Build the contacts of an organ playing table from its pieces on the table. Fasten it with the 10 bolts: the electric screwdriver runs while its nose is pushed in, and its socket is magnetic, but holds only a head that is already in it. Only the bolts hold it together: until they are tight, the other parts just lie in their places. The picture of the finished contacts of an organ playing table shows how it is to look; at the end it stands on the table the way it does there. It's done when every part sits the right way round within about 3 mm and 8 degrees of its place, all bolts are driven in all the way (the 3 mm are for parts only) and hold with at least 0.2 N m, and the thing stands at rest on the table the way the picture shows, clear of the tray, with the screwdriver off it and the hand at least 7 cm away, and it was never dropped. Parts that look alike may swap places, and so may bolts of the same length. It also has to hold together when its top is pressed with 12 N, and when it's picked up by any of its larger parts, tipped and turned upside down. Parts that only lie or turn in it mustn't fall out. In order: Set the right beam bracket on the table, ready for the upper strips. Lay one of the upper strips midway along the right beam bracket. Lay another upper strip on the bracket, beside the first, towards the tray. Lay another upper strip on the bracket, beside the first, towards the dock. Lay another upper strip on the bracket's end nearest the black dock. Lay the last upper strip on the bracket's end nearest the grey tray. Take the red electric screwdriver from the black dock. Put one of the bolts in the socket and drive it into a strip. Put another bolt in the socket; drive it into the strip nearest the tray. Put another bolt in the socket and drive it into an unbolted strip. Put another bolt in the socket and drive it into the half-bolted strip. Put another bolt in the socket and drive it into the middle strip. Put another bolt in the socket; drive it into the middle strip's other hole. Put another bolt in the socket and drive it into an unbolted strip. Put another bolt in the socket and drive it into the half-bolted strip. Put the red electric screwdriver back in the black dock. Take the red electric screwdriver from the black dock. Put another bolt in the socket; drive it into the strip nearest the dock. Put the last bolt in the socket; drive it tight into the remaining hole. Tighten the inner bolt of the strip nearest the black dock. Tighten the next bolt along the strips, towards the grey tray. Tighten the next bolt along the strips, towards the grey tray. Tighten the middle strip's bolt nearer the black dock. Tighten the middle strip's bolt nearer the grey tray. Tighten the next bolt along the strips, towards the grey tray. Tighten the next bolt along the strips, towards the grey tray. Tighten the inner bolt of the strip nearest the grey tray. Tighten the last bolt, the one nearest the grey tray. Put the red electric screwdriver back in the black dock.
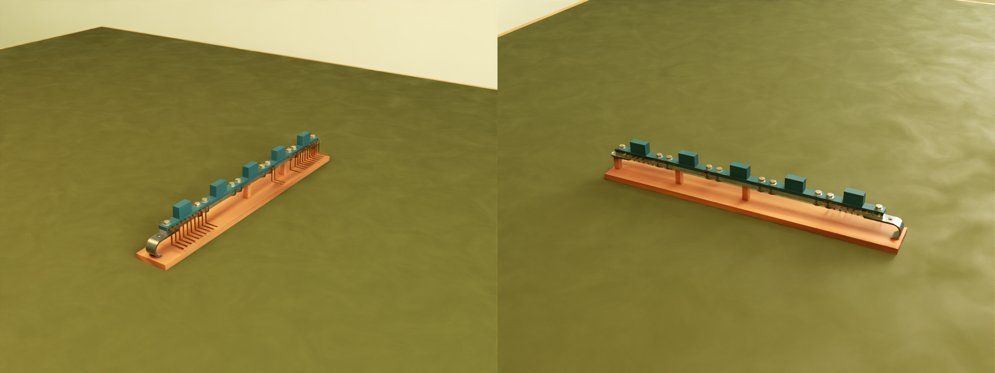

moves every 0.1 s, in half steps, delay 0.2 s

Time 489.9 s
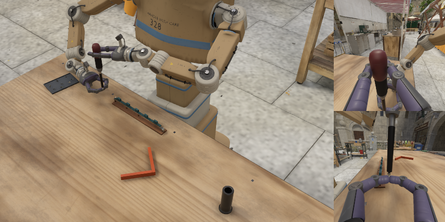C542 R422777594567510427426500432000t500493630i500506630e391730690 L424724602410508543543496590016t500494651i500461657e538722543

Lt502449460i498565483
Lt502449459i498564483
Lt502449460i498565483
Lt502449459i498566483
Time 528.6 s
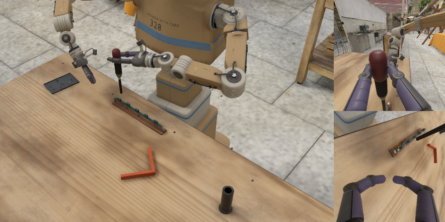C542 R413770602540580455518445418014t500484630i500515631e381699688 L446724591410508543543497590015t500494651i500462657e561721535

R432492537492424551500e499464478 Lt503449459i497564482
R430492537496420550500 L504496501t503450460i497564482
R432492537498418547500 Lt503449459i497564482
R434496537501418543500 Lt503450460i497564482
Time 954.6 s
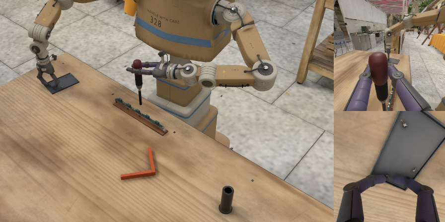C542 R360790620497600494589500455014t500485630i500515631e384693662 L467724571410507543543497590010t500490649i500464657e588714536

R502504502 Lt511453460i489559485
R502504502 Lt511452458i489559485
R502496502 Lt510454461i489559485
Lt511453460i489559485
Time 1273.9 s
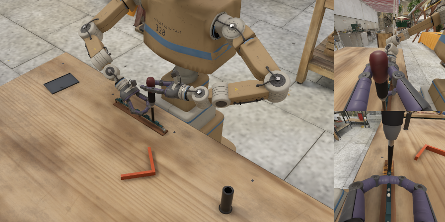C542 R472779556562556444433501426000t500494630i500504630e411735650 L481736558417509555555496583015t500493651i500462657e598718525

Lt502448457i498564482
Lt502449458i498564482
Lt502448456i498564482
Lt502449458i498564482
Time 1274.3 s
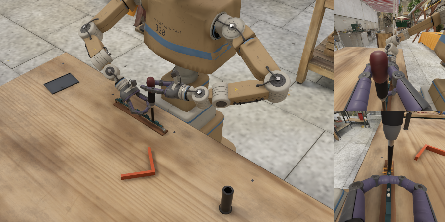C542 R472779556562556444433501426000t500494630i500504630e411735650 L481736558417509555555496583014t500493651i500462657e598718525

Lt502448457i498564482
Lt502448457i498564483
Lt502448457i498564483
L502496502t502448457i498564483
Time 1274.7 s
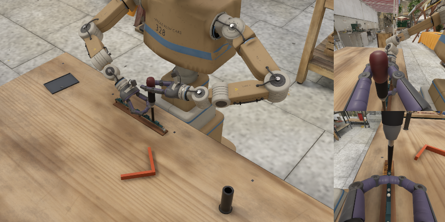C542 R472779556562556444433501426000t500494630i500504630e411735650 L481736558417509555555496583015t500493651i500462657e598718525

L502494502t502448457i498565483
L501494504t502448457i498565482
Lt502448457i498565482
L499494504t502449458i498565482
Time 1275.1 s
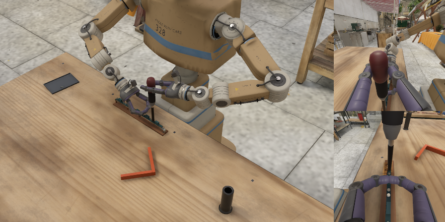C542 R472779556562556444433501426000t500494630i500504630e411735650 L481736558417509555555495583016t500493651i500461657e598718525

Lt502448457i498565482
Lt502448457i498564482
Lt502448457i498564482
Lt502449458i498564482
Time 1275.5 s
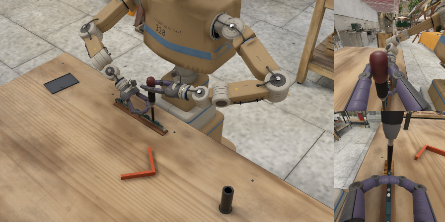C542 R472779556562556444433501426000t500494630i500504630e411735650 L481736558417509555555495583014t500493651i500462657e598718525

Lt503448457i498564482
Lt502449458i498564482
Lt503448457i498564482
Lt503448457i498564482
Lt503448457i498564482
Lt502449458i498564482
Lt503448456i498564483
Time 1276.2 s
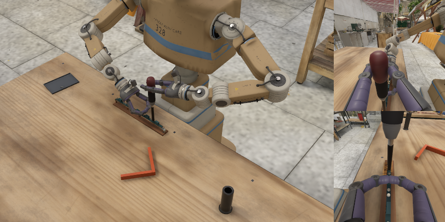C542 R472779556562556444433501426000t500494630i500504630e411735650 L481736558417509555555495583015t500493651i500462657e598718525

Lt502449458i498564483
Lt503448456i498564483
Lt502449458i498565482
Lt503449457i498565482
Lt503449457i498565482
Lt503449457i498565482
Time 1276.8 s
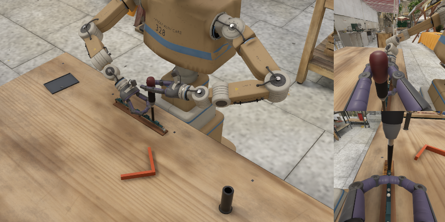C542 R472779556562556444433501426000t500494630i500504630e411735650 L481736558417509555555495583015t500493651i500461657e598718525

Lt503449458i498564482
Lt503448456i498564482
Lt503449458i498564482
Lt503449457i498564482
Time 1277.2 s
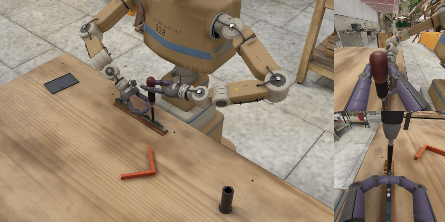C542 R472779556562556444433501426000t500494630i500504630e411735650 L481736558417509555555495583014t500493651i500462657e598718525

Lt503449458i498564482
Lt503449457i498564482
Lt503449458i497564482
Lt503448456i497564483
Lt503449459i497564483
Lt503449457i497564483
Lt503449458i497565482
Lt503448457i497565482
Lt503449458i497565482
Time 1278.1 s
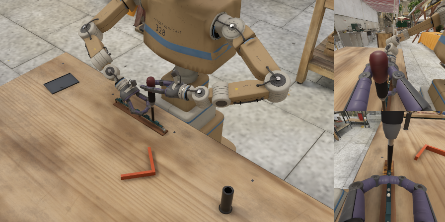C542 R472779556562556444433501426000t500494630i500504630e411735650 L481736558417509555555495583015t500494651i500462657e598718525

Lt503448456i497565482
Lt503449459i497564482
Lt503448457i497564482
Lt503449458i497564482
Lt503448457i497564482
Lt503449458i497564482
Lt503448457i497564482
Lt503449459i497564482
Lt503449457i497564482
Lt503448458i497564482
Lt503448457i497564483
Lt503449458i497564483
L500500502t503448457i497564483
L500502502t503449458i497565482
L500502502t503449457i497565482
L501500504t503449458i497565482
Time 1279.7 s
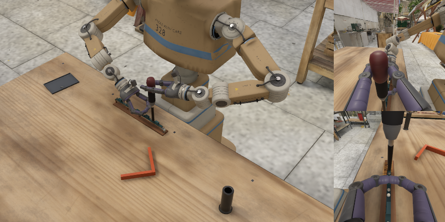C542 R472779556562556444433501426000t500494630i500504630e411735650 L481736558417509555555495583015t500493651i500461657e598718525

Lt503448457i497565482
Lt503450459i497564482
Lt503448457i497564482
Lt503449458i497564482
Lt503449457i497564482
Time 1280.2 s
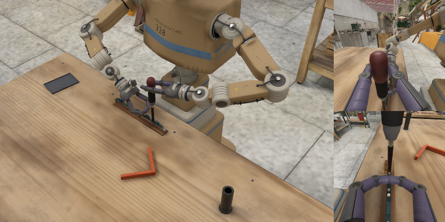C542 R472779556562556444433501426000t500494630i500504630e411735650 L481736558417509555555496583015t500493651i500461657e598718525

Lt503449458i497564482
Lt503449457i497564482
Lt503449458i497564482
Lt503449457i497564482
Lt503449458i497564483
Lt503449457i497564483
Lt503449458i497564483
Lt503448457i497565482
Lt503450459i497565482
Lt503449457i497565482
Lt503449458i497565482
Lt503449457i497564482
Lt503449458i497564482
Lt503449458i497564482
L500504502t503449459i497564482
L500506502t503448457i497564482
L500506502t503448458i497564482
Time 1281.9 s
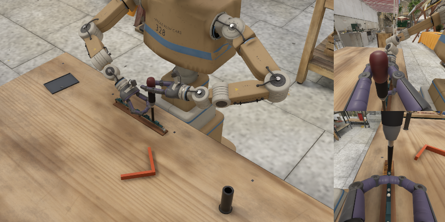C542 R472779556562556444433501426000t500494630i500504630e411735650 L481736558417509555555496583014t500493651i500462657e598718525

Lt503448457i497564482
Lt503448458i497564482
Lt503448457i497564483
Lt503449459i497564483
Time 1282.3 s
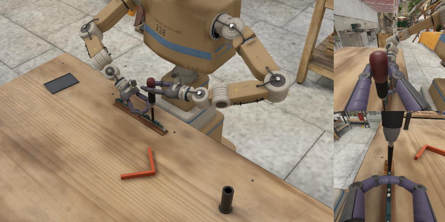C542 R472779556562556444433501426000t500494630i500504630e411735650 L481737558417509555555496583014t500493651i500462657e598718525

Lt503448457i497564483
Lt503449458i497565482
Lt503448457i497565482
Lt503449458i497565482
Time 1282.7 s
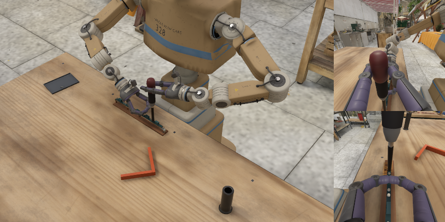C542 R472779556562556444433501426000t500494630i500504630e411735650 L481737558417509555555496583016t500493651i500461657e598718525

Lt503448457i497565482
Lt503449459i497564482
Lt503448457i497564482
Lt503448458i497564482
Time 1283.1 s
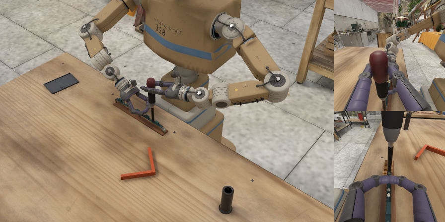C542 R472779556562556444433501426000t500494630i500504630e411735650 L481737558417509555555496583015t500493651i500462657e598718525

Lt503448457i497564482
Lt503448458i497564482
Lt503448457i497564482
Lt503449458i497564482
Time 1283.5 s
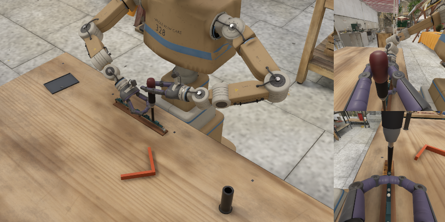C542 R472779556562556444433501426000t500494630i500504630e411735650 L481737558417509555555496583015t500493651i500462657e598718525

Lt503448457i497564482
Lt503449458i497564482
Lt503449457i497564482
Lt503449458i497564482
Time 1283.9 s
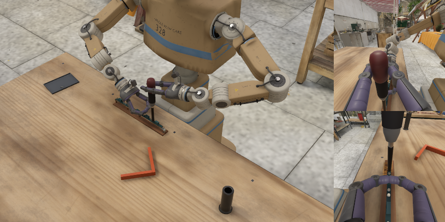C542 R472779556562556444433501426000t500494630i500504630e411735650 L481737558417509555555496583014t500493651i500462657e598718525

Lt503448456i497564483
Lt503449458i497564483
Lt503449457i497564483
Lt503449458i497565482
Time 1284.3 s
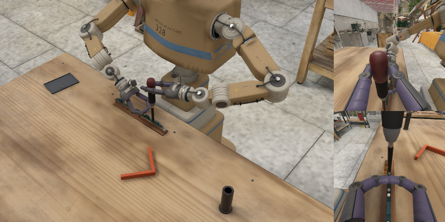C542 R472779556562556444433501426000t500494630i500504630e411735650 L481737558417509555555496583015t500493651i500462657e598718525

Lt503448457i497565482
Lt503450459i497565482
Lt503448457i497565482
Lt503449458i497564482
L502502502t503448457i497564482
L509498494505500505500t503449459i497564482
L517496486510500510500t503449457i497564482
L531500473518500519500t503449458i497564482
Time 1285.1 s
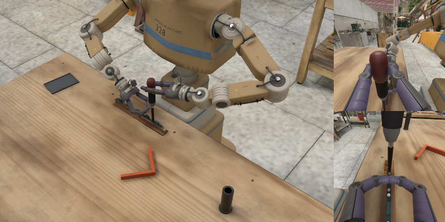C542 R472779556562556444433501426000t500494630i500504630e411735650 L482737558417508555555496583014t500493651i500462657e598718525

L540504465524500526500t503448457i497564482
L545508462526500527500t503449458i497564482
L543512462526500527500t503449457i497564482
L540514465524500528500t503449458i497564482
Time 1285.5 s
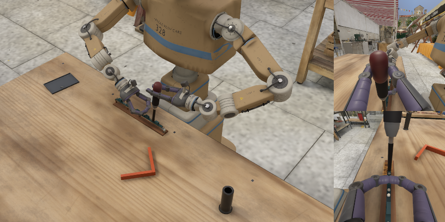C542 R472779556562556444433501426000t500494630i500504630e411735650 L489737551417488555556492583014t500493651i500462657e602721528

L533512473519500523500t503449457i497564482
L518498490508500510500t503449458i497564482
L499478506498500498500t503448456i497564483
L477462525485500485500t503449459i497564483
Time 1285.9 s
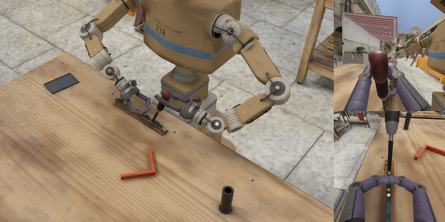C542 R472779556561556444433501426000t500494630i500504630e411735650 L497739544421467552557489581014t500493650i500462657e603729531

L461460539479500476500t503449457i497564483
L453462549473500471500t503449458i497565482
L451468549473500471500t503448457i497565482
L451476549471500471500t503449458i497565482
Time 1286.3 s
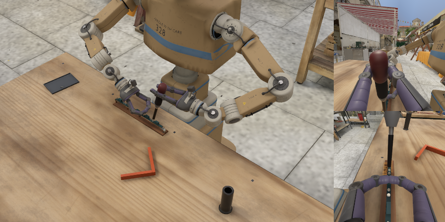C542 R472779556562556444433501426000t500494630i500504630e411735650 L491733549418482554556491582015t500493651i500461657e604723530

L458484542474500475500t503448457i497565482e464478475
L475490526482500483500t503449459i497564482
Lt503448457i497564482
L501494504t503448458i497564482
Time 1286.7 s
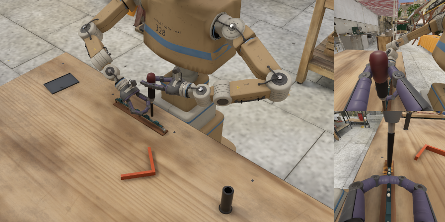C542 R472779556562556444433501426000t500494630i500504630e411735650 L481730559417507556555495583015t500494651i500462657e599717525

Lt503448457i497564482
Lt503448458i497564482
Lt503448457i497564482
Lt503448458i497564482
Lt503448457i497564482
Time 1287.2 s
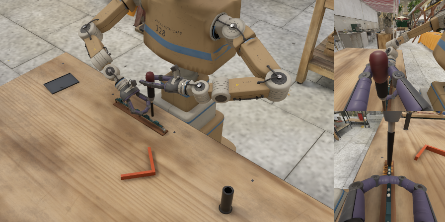C542 R472779556562556444433501426000t500494630i500504630e411735650 L481730559417509555555495583015t500494651i500462657e598716524

Lt503448458i497564482
Lt503448457i497564482
Lt503448458i497564482
Lt503448457i497564482
Lt503448458i497564482
Lt503448457i497564482
Lt503448458i497564482
Lt503448457i497564482
Lt503448458i497564482
Lt503448457i497564482
Lt503448458i497564482
Lt503448457i497564482
Lt503448458i497564483
Lt503448457i497564483
Lt503448458i497564483
Lt503448457i497565482
Lt503449458i497565482
Lt503448457i497565482
Lt503449459i497565482
Lt503449457i497564482
Lt503449458i497564482
Lt503448457i497564482
Lt503449458i497564482
Lt503448456i497564482
Lt503449459i497564482
Lt503449457i497564482
Lt503449458i497564482
Lt503448457i497564482
Lt503450459i497564482
Lt503449457i497564482
Lt503449458i497564482
Lt503449458i497564482
Lt503449458i497564482
Lt503449457i497564482
Lt503449458i497564482
Lt503449457i497564483
Lt503449458i497563483
Lt503448456i497564483
Lt503449458i497564482
Lt503449457i497564482
Lt503449458i497565482
Lt503448457i497564482
Lt503449459i497563482
Lt503448457i497563483
Lt503449458i497563483
Lt503448457i497563483
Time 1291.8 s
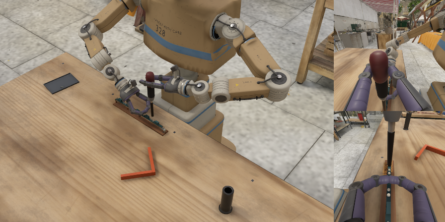C542 R472779556562556444433501426000t500494630i500504630e411735650 L481730559417509555555495583014t500493651i500462657e598716524

Lt503449458i497563483
Lt503448457i497564483
Lt503450459i497564483
Lt503449457i497564483
Lt503449458i497564483
Lt503448457i497564482
Lt503449458i497565482
Lt503448457i497564482
Lt503448458i497564482
Lt503448457i497564482
Lt503448458i497563482
Lt503448457i497563483
Lt503448458i497563483
Lt503448457i497563483
Lt503449458i497563483
R497494505 Lt503448457i497563483
R490488512498498502500t500499499i500501499 L501490504t503449458i497563483
R478482521494494509500t500494500i500508500 L501482504t503448457i497563483
R462478531486484521500t500491501i500511501e469464519 L499472504t503449459i497563483
R447478538477474536500 L498468502t503449457i497563483
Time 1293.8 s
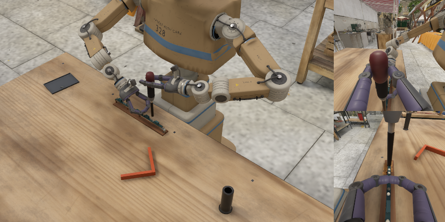C542 R471778557561556444433500426000t500493629i500504630e410734651 L481730559417509555555495583014t500493651i500462657e598716524

R439484540468462550500 L498472502t503449458i497563483
R439492540463454557500 L501482504t503448457i497563483
R439494540464448561500i500501500 Lt503449458i497563483
R439494542464444561500 L500494502t503449457i497563483
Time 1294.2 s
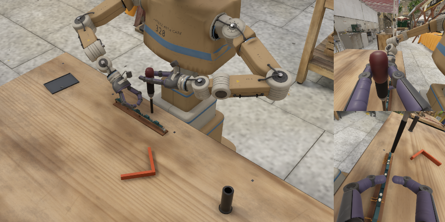C542 R462773563557562445450473418012t500485630i500514631e403726656 L481725559417509555555495583014t500493650i500462657e598714524

R439494540465444558500e481440514 Lt503449458i497563483
R439492540467442556500 Lt503449457i497563483
R439492540469438556500 L501496504t503449458i497563483
R439494540471436555500 Lt503448457i497563483
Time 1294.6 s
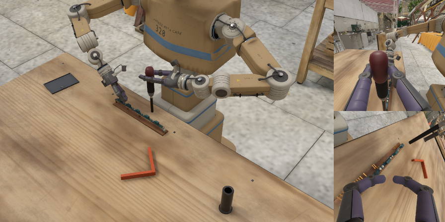C542 R451771571548570448503440420014t500484630i500515631e398714660 L481724559417509555555495583014t500493650i500462657e598714524

R438496538474434552500 Lt503449458i497563483
R438496538476432550500 Lt503449457i497563483
R437494538476428550500 Lt503449458i497563483
R437494540476426550500e499450506 Lt503449457i497563483
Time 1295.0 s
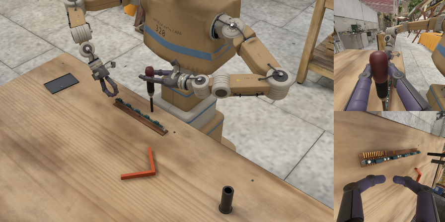C542 R440770579542577453558437449014t500484630i500515631e395704664 L481724559417509555555495583015t500493651i500462657e598714524

R439494540479428545500 Lt503449458i497563483
R438494538481426543500 Lt503449457i497563483
R440494537484426542500 Lt503449458i497563483
R440494537486424542500 Lt503449458i497563483
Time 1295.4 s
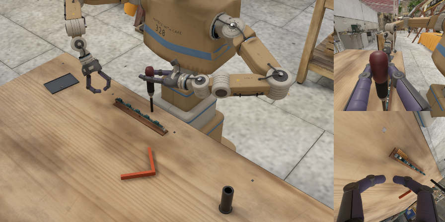C542 R428770589537584459591459499014t500484630i500515631e395694667 L481724559417509555555496583014t500493650i500462657e598714524

R438494538488420539500 Lt503449459i497563483
R439494540489418537500e510460492 Lt503448457i497563483
R439494540491420535500 Lt503449459i497563483
R440494537493418534500e509478492 Lt503448457i497563483
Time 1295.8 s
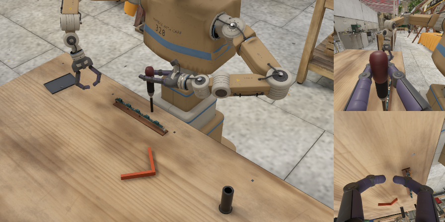C542 R416770599531590469585488552014t500484630i500515631e395687668 L481724559417509555555495583015t500493651i500462657e598714524

R438494538496416531500e504492491 Lt503449458i497563483
R439496540500414531500e504496489 Lt503448457i497563483
R440496537500416527500e503496487 Lt503449458i497563483
R440496537503416524500e501500487 Lt503449458i497563483
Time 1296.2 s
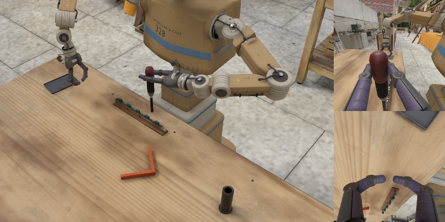C542 R401771609524595481541508591014t500484630i500515631e397682667 L481724559417509555555495583014t500493651i500462657e598714524

R441496539505414523500e503504485 Lt503449458i497563483
R444500536507416521500 Lt503448457i497563483
R450504533508428517500e503508485 Lt503449459i497563483
R457510528507444513500 Lt503449457i497563483
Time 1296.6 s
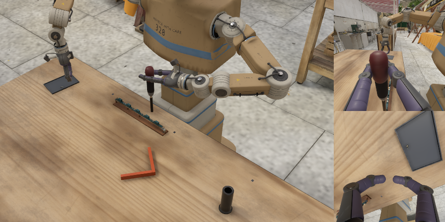C542 R385770618514599495479509597014t500484630i500515631e397681666 L481724559417509555555496583014t500493651i500462657e598714524

R468526523506466507500 Lt503449458i497563483
R479538515503482503500e496532491 Lt503448457i497563483
R486544511 Lt503450459i497563483
R488544511500500502500 Lt503449458i497563483
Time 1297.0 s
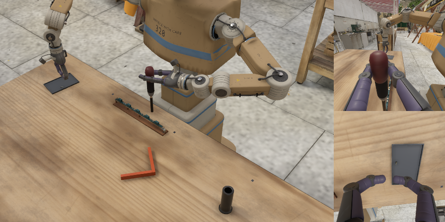C542 R374773623506600504441501581014t500484630i500515631e397683665 L481724559417509555555495583014t500493650i500462657e598714524

R488540511 Lt503449459i497563483
R490538510e495538495 Lt503448457i497563483
R491528508 Lt503449459i497563483
R495516507 Lt503448457i497563483
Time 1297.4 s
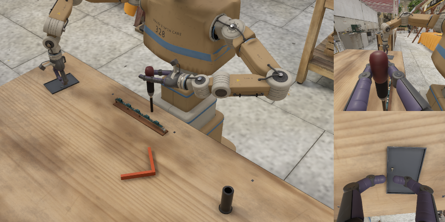C542 R371783625505600505439500579014t500484630i500515631e396690664 L481724559417509555555496583015t500493651i500462657e598715524

Lt503449458i497563483
R500498502 Lt503448457i497563483
Lt503449458i497563483
R502498502 Lt503449458i497563483
